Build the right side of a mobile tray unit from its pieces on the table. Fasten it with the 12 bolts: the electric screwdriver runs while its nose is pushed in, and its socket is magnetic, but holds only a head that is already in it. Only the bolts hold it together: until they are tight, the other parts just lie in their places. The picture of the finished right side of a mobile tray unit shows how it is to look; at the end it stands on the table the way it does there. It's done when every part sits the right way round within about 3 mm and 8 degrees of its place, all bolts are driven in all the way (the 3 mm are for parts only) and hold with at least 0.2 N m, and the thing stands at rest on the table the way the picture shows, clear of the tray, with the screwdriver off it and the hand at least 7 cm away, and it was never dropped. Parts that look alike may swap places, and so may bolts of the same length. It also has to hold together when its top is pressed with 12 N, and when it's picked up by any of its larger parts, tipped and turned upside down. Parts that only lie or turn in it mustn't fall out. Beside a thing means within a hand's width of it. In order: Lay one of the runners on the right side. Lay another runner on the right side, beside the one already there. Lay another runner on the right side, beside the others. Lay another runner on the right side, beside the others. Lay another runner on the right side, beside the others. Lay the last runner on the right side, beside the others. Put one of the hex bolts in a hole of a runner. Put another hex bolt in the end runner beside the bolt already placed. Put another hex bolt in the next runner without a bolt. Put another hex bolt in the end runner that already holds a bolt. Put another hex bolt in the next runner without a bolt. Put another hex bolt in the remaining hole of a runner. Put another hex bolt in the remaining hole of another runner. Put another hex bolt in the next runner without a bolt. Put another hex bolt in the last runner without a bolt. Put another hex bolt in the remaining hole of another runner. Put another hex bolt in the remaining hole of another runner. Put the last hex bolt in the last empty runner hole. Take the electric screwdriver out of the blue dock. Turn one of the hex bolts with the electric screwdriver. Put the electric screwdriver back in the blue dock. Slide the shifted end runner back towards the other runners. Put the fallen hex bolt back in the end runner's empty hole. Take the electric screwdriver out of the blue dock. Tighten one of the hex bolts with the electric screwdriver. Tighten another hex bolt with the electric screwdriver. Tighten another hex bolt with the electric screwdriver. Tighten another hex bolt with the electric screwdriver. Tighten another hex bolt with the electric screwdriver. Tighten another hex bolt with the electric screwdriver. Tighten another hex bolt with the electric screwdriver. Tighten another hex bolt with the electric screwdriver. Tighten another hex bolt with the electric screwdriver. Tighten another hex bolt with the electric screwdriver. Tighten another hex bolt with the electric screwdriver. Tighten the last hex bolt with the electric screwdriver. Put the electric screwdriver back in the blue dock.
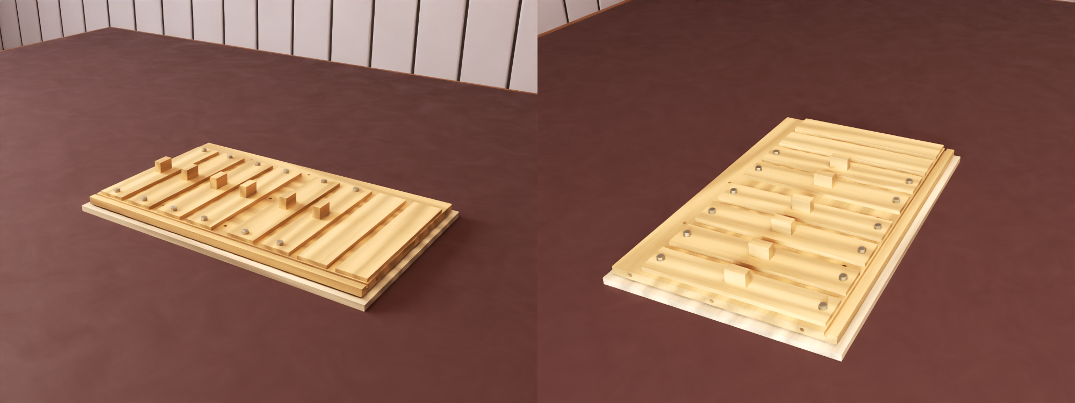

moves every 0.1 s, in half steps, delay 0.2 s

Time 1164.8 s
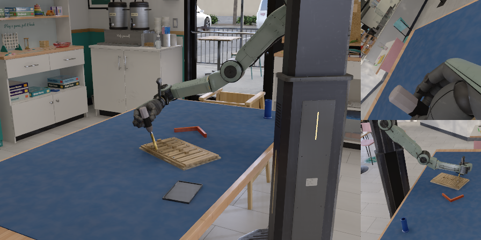C517 R461624663517515403408538490023t517535648i532576650m508579650r486552567e557577696

R495494498
R503488501502502499500
R506480504501504506500
R512476507500506513500
